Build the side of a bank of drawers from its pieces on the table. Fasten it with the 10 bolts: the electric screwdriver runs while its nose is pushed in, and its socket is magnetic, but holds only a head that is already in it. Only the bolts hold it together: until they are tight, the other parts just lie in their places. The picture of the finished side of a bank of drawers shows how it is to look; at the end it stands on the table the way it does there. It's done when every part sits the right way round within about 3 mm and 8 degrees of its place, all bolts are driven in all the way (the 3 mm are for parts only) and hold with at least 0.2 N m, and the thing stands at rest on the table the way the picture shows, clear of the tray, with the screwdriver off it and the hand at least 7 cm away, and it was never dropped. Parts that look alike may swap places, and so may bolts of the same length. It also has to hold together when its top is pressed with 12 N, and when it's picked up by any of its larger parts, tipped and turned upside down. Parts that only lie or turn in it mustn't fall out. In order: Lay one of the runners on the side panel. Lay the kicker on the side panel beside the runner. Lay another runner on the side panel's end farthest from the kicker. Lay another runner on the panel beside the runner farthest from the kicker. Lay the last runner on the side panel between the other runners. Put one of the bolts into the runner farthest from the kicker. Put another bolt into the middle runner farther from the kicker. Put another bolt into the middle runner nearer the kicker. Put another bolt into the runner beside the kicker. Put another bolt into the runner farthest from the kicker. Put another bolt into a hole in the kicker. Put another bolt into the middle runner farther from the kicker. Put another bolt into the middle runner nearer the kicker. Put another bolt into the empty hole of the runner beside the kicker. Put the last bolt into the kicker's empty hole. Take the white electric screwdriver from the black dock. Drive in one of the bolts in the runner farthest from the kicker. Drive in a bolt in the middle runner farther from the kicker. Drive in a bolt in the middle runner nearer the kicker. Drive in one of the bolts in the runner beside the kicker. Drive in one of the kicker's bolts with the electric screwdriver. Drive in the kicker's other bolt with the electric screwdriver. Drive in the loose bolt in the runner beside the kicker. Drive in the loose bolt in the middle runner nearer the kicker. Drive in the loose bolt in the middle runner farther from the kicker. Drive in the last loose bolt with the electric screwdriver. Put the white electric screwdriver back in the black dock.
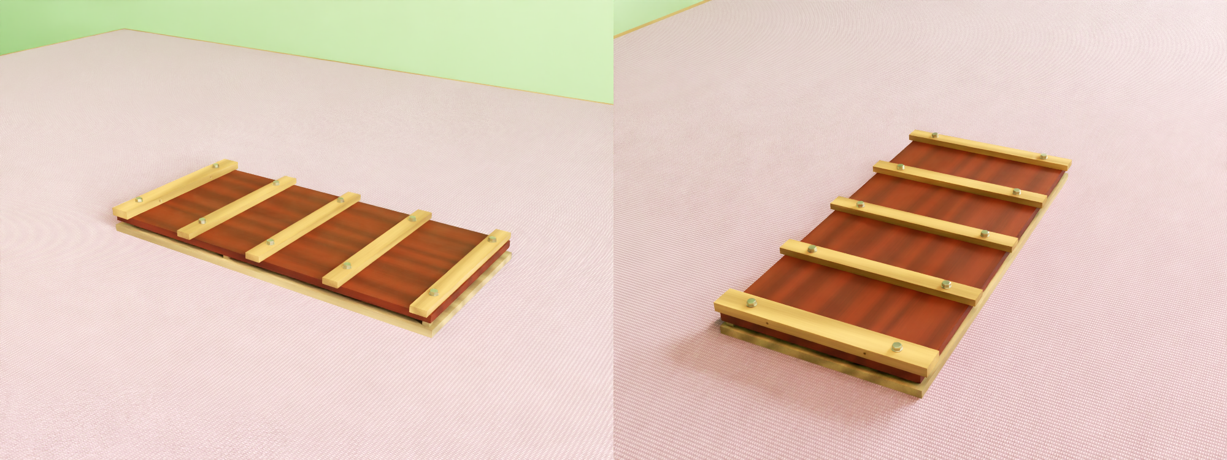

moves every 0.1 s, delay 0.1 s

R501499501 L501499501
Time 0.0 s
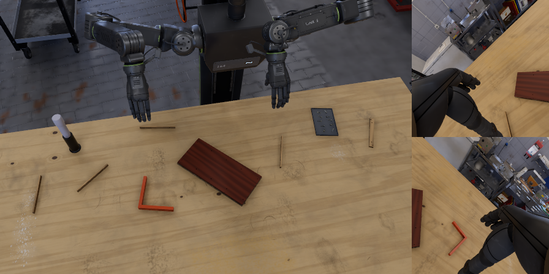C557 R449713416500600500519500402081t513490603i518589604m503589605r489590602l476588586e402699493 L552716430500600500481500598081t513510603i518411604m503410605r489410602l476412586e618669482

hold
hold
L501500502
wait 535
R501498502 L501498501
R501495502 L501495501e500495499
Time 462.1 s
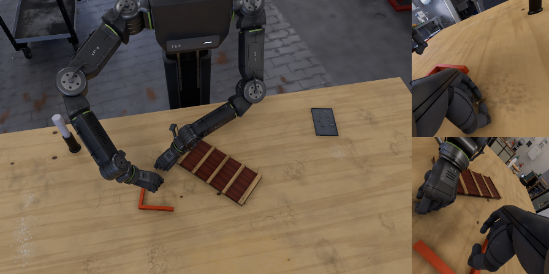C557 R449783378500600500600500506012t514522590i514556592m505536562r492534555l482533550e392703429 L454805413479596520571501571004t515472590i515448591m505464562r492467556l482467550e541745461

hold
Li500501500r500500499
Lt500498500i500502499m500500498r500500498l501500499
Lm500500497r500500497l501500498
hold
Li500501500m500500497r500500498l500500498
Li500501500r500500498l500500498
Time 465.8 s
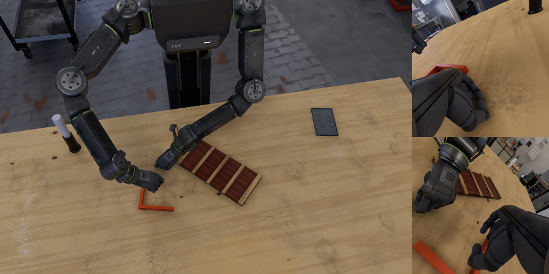C557 R449783378500600500600500506012t514522590i514556592m505536562r492534555l482533550e392703429 L454805413479596520571501571000t515466589i516455590m505462555r492465549l482466544e540745461

L500495502
L501491502
L501487502e505495495
L501484501
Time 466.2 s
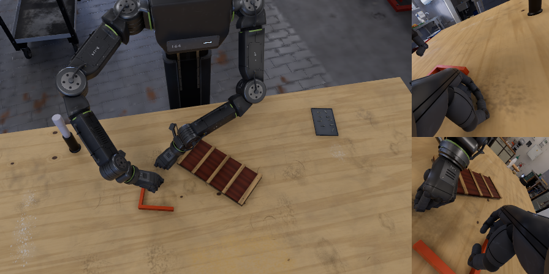C557 R449784378501600500600500506012t514522590i514556592m505536562r492534555l482533550e392703429 L454803413479596520570501571000t515466589i516455591m505462555r492465549l482466544e541745461

L500484501m500500501
L500486500r500500501
L501491501l501500501
L501495501
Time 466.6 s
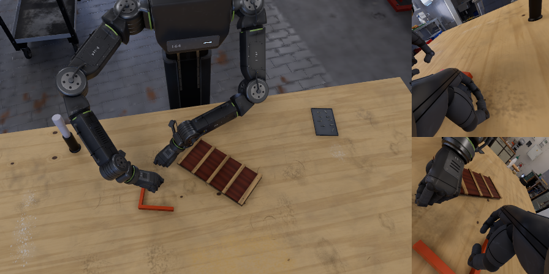C557 R449783378500600500600500506012t514522590i514556592m505536562r492534555l482533550e392703429 L454798413479596520570501571000t515466589i516455591m505462555r492465549l482466544e543743459

hold
hold
hold
hold
Lm500501501
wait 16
Lt499499500
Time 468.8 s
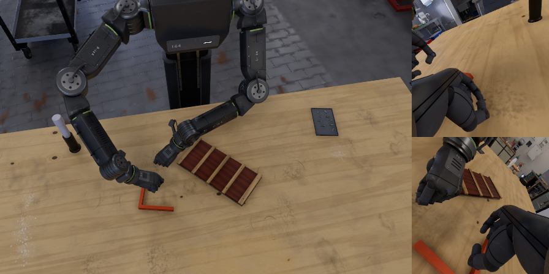C557 R449783378500600500600500506012t514522590i514556592m505536562r492534555l482533550e392703429 L454797413479596520571501571000t515466589i516455591m505463556r492465550l482466545e543743459

hold
hold
hold
hold
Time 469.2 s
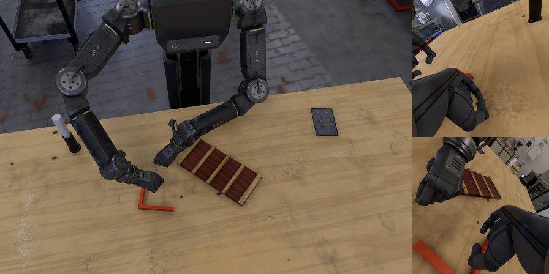C557 R449784378500600500600500506012t514522590i514556592m505536562r492534555l482533550e392703429 L454797413479596520571501571000t515466589i516455591m505463556r492465550l482466545e543743459

Lt501498499
hold
hold
hold
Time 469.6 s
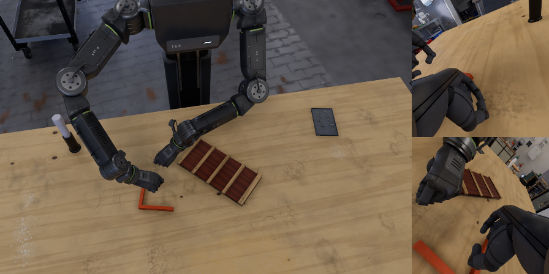C557 R449784378500600500600500506012t514522590i514556592m505536562r492534555l482533550e392703429 L454797413479596520570501571000t515466589i516455591m505463556r492465550l482466545e543743459

hold
hold
hold
L501498501t500499500i500501500
L501494501498501500500r500500501
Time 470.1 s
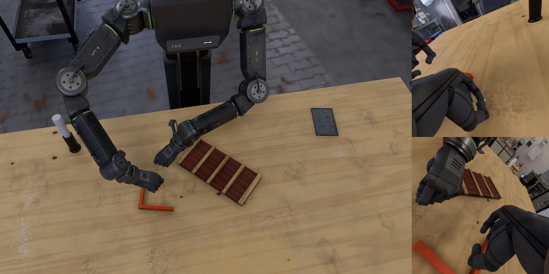C557 R449784378500600500600500506012t514522590i514556592m505536562r492534555l482533550e392703429 L454797413479596520571501571000t515466589i516455591m505463556r492465550l482466545e543743459

L502490501496502500500m500500501l500500501
L504488502493505500500
L505488503491507501500m500500502r500500501
L507490503487510501500l500501501
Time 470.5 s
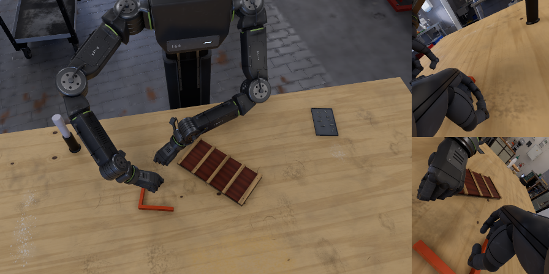C557 R449784378501600500600499506012t514522590i514556592m505536562r492534555l482533550e392703429 L455794413480597515573504568000t515466590i516455591m505464557r492465551l482466546e545742459

L507492503484512501500r500501501
L507494502483513501500
L505494502483513501500
L505494502483514501500
